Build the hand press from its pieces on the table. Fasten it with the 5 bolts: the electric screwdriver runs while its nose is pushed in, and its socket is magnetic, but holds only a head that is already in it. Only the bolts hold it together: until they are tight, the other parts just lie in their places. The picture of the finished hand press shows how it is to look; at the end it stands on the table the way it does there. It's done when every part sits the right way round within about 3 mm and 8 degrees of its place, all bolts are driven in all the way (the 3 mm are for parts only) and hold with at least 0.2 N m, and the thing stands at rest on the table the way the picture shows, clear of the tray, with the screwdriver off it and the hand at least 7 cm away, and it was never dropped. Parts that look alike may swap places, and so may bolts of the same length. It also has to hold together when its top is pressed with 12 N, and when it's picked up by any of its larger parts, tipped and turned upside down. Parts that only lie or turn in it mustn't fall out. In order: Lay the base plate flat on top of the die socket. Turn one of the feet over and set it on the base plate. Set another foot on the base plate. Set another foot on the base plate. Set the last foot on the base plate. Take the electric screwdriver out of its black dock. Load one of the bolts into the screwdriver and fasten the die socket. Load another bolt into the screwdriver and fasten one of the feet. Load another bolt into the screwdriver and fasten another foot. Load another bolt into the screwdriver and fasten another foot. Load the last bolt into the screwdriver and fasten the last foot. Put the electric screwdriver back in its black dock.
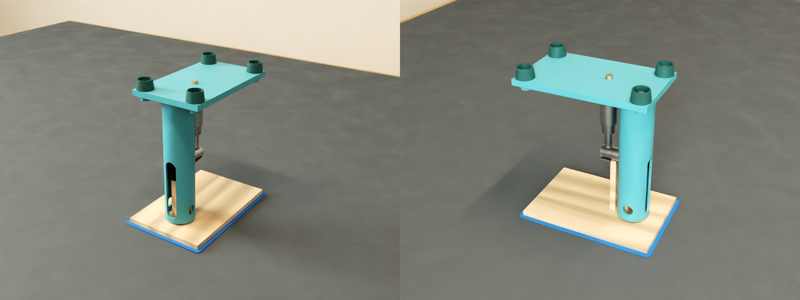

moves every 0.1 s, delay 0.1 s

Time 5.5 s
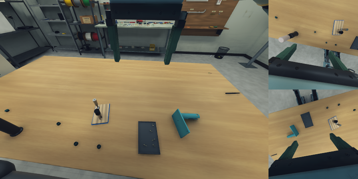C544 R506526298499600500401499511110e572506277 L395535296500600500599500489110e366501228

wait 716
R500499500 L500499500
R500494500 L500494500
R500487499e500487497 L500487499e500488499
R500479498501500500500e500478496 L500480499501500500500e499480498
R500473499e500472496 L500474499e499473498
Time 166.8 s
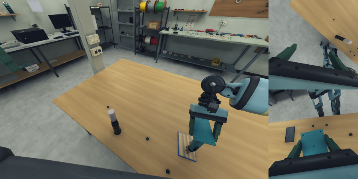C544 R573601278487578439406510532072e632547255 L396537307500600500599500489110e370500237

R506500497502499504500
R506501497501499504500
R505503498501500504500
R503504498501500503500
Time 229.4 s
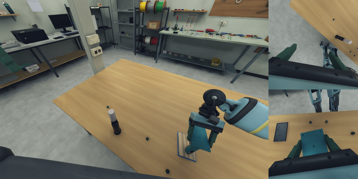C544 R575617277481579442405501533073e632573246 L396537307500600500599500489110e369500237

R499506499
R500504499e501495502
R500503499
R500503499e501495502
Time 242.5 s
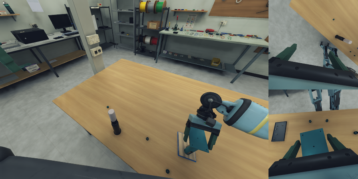C544 R575620277481579442405501532092e632570247 L396537307500600500599500489110e369500237

R500497501
R501494503
R501488505
R502482506e501487505
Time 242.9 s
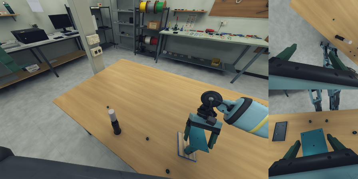C544 R575617278481579442405501532092e632569248 L396537307500600500599500489110e369500237

R502480507e502481506
R503480507e502481506
R502485505
R501490503e501490503
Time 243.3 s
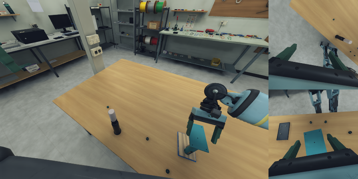C544 R577609281481579442405501532092e633562250 L396537307500600500599500489110e370500237

R500495501
hold
R500500500
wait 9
L498501502501500500500
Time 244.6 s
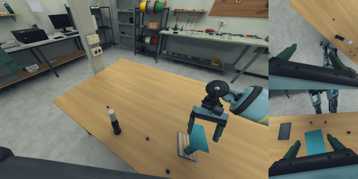C544 R576607281481579442405501532092e633560251 L396537307500600500599500489110e370500237

L497503504503500499500
L495505505504500498500
L493506507506501498500e494507495
L492507510507501498500
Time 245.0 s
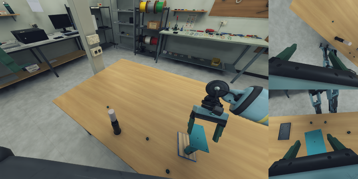C544 R577607281481579442405501532092e633560251 L394539310502600506599498489110e367503236

L491508512509501498500e492512494
L490510514510502497500
L490511516511502497500e490518494
L490512519513503497500
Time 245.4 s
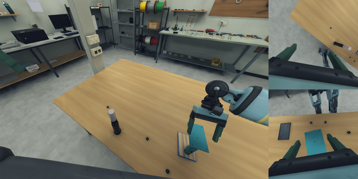C544 R576607281481579442405501532092e633560251 L390543316507598520599496486110e363510234

L491512522515504497500e489523495
L493513524516504497500
L496512526517505498500e490527498
L499512530518506498500e492529500
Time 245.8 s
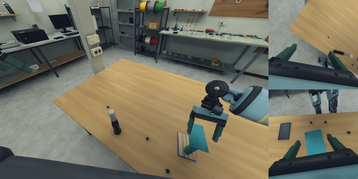C544 R577608281481579442405501532092e633561251 L387549326513590542598496478110e359522232

L503509532520507498500e493532503
L508508535521509499500
L512502538524510501500
L516501540526510502500e498536513
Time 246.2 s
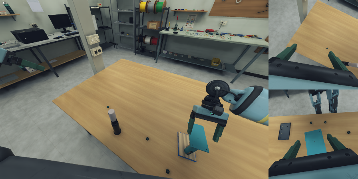C544 R577607281481579442405501532092e633560251 L390552341521572566594504465110e356535235

L520494541528511505500e501536516
L522489541529511508500e503532519
L521484539530510511500e505524519
L520486536528508514500e506522520
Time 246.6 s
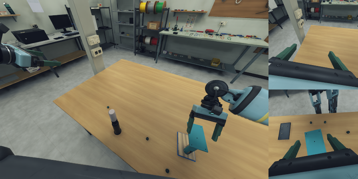C544 R576608281481579441405501532092e633561251 L399549359528543586585531457110e358550243

L516478531529507517500
L515479526528506520500e507513517
L514483523527505523500e506509515
L514481520527505525500
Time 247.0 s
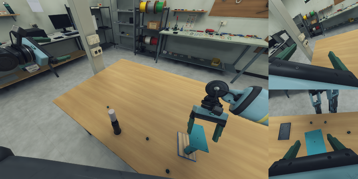C544 R576607281481579442405501532092e633560251 L406540370529512595566569471110e361556251

L517484516526505526500e507507515
L520486512526505527500
L524489509525505529500e507504514
L529494506525506530500
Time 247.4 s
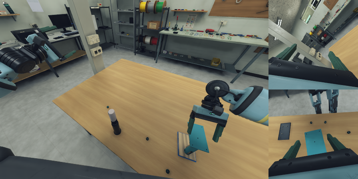C544 R577607281481579442405501532092e633560251 L415534376537489592529596500110e364559258

L534496503525507531500
L539502500524509531500
L543506497523510532500
L546512493523512532500e510499515
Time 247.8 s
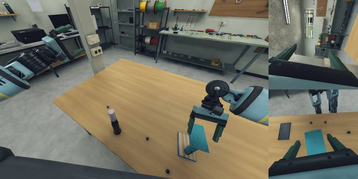C544 R576607281481579442405501532092e633560251 L432534376556479580485592535110e367559264

L548519490522514533500
L547528488521515533500
L546533486520516533500
L544538484518518533500
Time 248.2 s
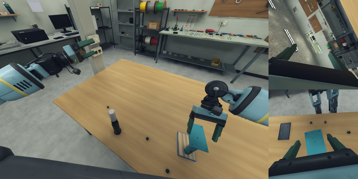C544 R577608281481579441405501532092e633561251 L453546371580490559458560568110e372559272

L539543482516519533500e512495517
L532549482514520533500
L524552483512520533500
L516551483510520534500
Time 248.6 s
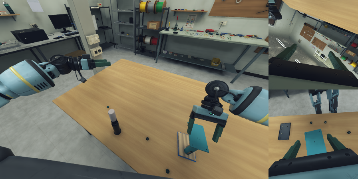C544 R577607281481579442405501532092e633560251 L467566363591523534461521590110e378556279

L507553484508520534500
L498551487506518534500
L488548489504517535500
L479542492502515535500
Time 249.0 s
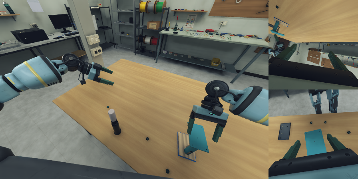C544 R576607281481579442405501532092e633560251 L467588357575565514485496599110e384551285

L472536495500513534500
L466529497500511534500
L461521499500508533500
L458514501499506532500
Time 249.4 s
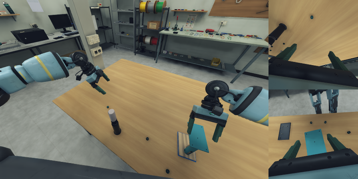C544 R576607281481579441405501532092e633560251 L453601356535594505504493600110e390544290

L457507502498504532500
L457500503499502530500e514481507
L459494503500500528500
L461490503500499526500
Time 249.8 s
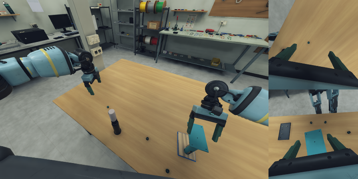C544 R577608282481579442405501532092e633561251 L434602358491600503510498599110e395538293

L464489502500498523500
L469485503500498521500
L473484502501498519500
L478485501501498516500
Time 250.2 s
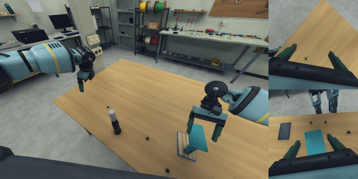C544 R577608281481579441405501532092e633561251 L420596359459591503507500600110e399533295

L481486501501498513500
L485488501501498511500
L489491501501498508500
L493494501500499506500
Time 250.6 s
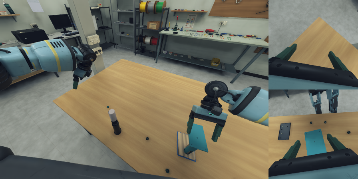C544 R577608281481579442405501532092e633561251 L413591359445583503504499600110e401531295

L497497500
L499499500500500501500
hold
hold
hold
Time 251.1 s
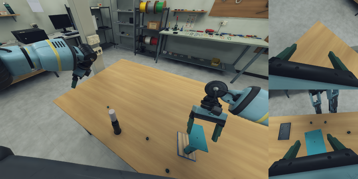C544 R577608281481579442405501532092e633561251 L412590359443582503504500600110e401530295

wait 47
L501500500500500500478
L503504499
L507510498500500500465
L512518497
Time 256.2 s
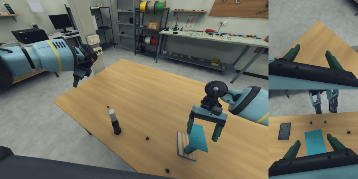C544 R577608282481579442405501532092e633561251 L413592359443582503504500600074e402531296

L518525496500500500470
L524533495
L529539494500500500474
L532542494
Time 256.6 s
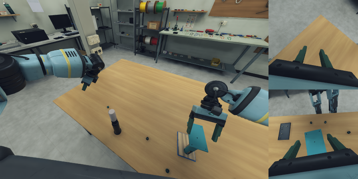C544 R577608281481579442405501532092e633561251 L423606357442582502504500600030e407538299

L532542494
L532542494
L531542493
L531542493
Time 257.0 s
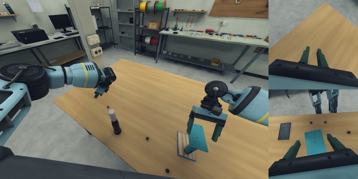C544 R577608281481579442405501532092e633561251 L437624354442582502504500600026e419549303

L529541493
L525536494
L520529495
L514520497
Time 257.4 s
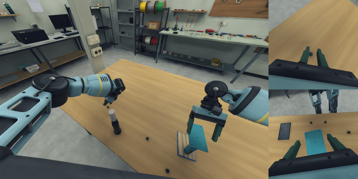C544 R577608281481579442405501532092e633561251 L448640351442582502504500600026e430559304

L509512498
hold
L501501500
hold
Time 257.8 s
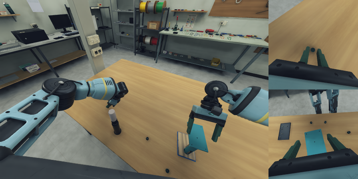C544 R577608281481579442405501532092e633561251 L451643351442582503504500600026e432561304

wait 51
L500501500
L499503500
L499505500
L498508500
L498510501
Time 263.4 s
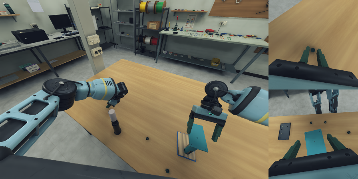C544 R577608281481579442405501532092e633561251 L450645351442582502504500600026e432563304

L499509501
L500507500
L500505500
L500503500
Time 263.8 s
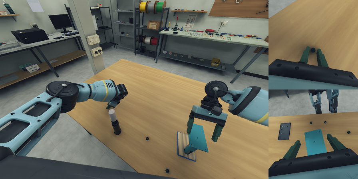C544 R577608281481579442405501532092e633561251 L450648351442582502504500600026e434565303

L500502500
hold
L500501500
L500501500
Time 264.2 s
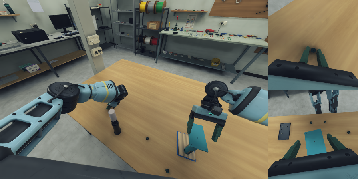C544 R577608281481579442405501532092e633561251 L450649351442582502504500600026e434565303

L500502500
hold
L500501500
L500501500501499500474
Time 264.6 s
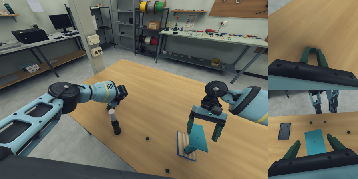C544 R577608281481579442405501532092e633561251 L450650351442582503504500600026e434566303

hold
hold
hold
hold
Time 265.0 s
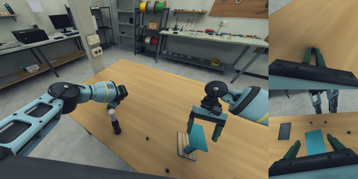C544 R577608282481579442405501532092e633561251 L450650351442582503503499600016e434566303

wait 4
Le495505500
hold
hold
hold
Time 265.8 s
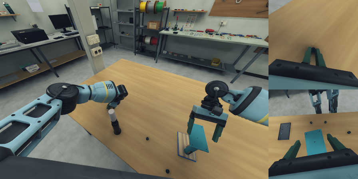C544 R576607281481579441405501532092e633560251 L450649351442582503503499600016e433566303

hold
hold
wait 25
L499499500499501499500
L499497500499501497500
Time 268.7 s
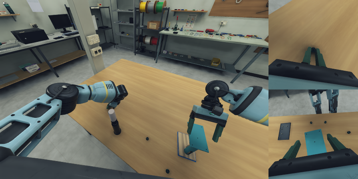C544 R576608281481579442405501532092e633560251 L450649350443582503504499600016e432566303

L500495500500500493500
L500495500500500488500
L500495500499500483500
L500496500498500479500
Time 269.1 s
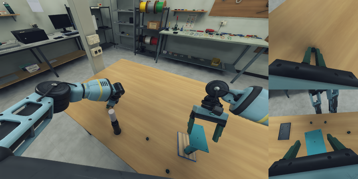C544 R576607281481579442405501532092e633560251 L450647350457590502504499600016e423563302

L501497501499500475500
L501498500499500473500
L501499500499500472500
L501500500499500471500
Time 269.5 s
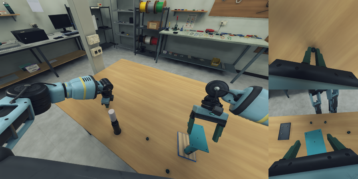C544 R577607281481579442405501532092e633560251 L450645351495600500504500600016e405563297

L501500500499500471500
L500501499499500471500
L500501500499500471500
L500501500499500471500
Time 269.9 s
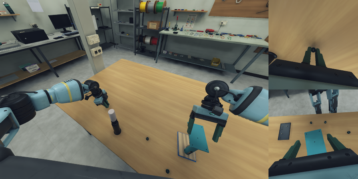C544 R577607281481579442405501532092e633560251 L450645351537593499504500600016e393569288

L501502500499500473500
L500504500499500476500
L500505500500500481500
L500505500500500486500
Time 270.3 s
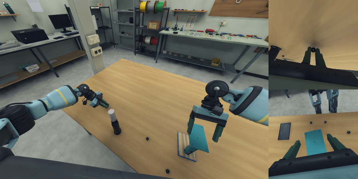C544 R577607281481579442405501532092e633560251 L450647351568574498504499600016e392578283

L500504500500500491500
L500504499500500495500
L500503499
hold
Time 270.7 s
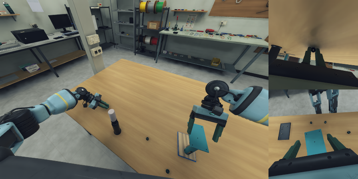C544 R577607281481579442405501532092e633560251 L450648350574567498504499600016e394582283

L500502500499500500500
L500502500499500500515
L500502499500500500510
hold
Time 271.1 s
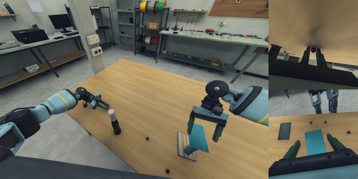C544 R576608281481579442405501532092e633560251 L450648350575567497504500600027e394582283

hold
L501501501500500501500
L501500500
L501498500500500502500
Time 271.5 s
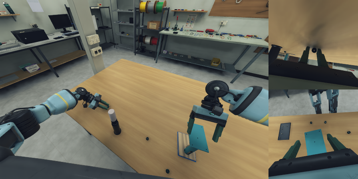C544 R576608281481579442405501532092e633560251 L450648350574567497504500600026e394582283

L500495500500500504500
L499493501501500508500
L499492500501500513500
L499491500500500518500
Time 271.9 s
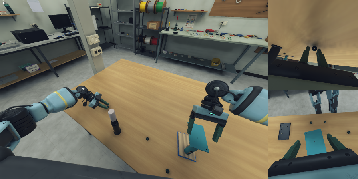C544 R577607281481579442405501532092e633560251 L450646350566575498504499600026e391577283

L499493501500500523500
L499495501501500526500e506472516
L499496500501500528500
L499497500501500529500
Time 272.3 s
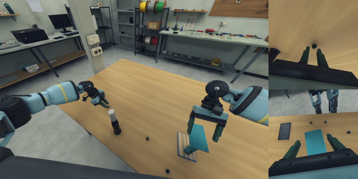C544 R577607281481579442405501532092e633560251 L450643351533594499504499600026e393566289

L501499499501500529500
L502499500501500528500
L503500500500500528500
L504500500500500526500
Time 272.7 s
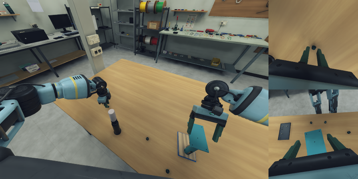C544 R577607281481579441405501532092e633560251 L450643350492600501504500600026e406560298

L504500499501500522500
L503500499501500517500
L503500499500500512500
L502500500500500508500
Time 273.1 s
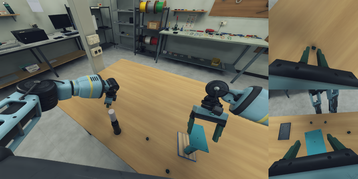C544 R576607281481579442405501532092e633560251 L452642350466594502504500600026e419560302

L501500500
hold
hold
hold
hold
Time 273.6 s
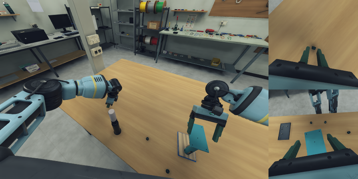C544 R576607281481579442405501532092e633560251 L452642350463593502504500600026e420560302

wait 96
L500501500500501500500
L500503501500503500500
L500507501500504500500
L500509501500505500500
